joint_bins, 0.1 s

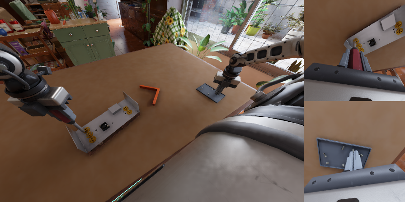R joints 9 103 -52 82 -66 52 38, 254 -623 16, -1 1 -100, -88 -47 0, 2. L joints 84 33 -79 105 -93 98 40, 420 107 154, 0 0 -100, -51 -86 0, 28. Torso joints 350. Base. Head -33 50. Camera 104 -42 459, 54 -35 -76, -55 -84 0

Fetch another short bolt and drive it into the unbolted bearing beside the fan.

131 133 124 133 135 128 120 0 128 128 128 128 128 128 128 0 128 128 128 128 128 128
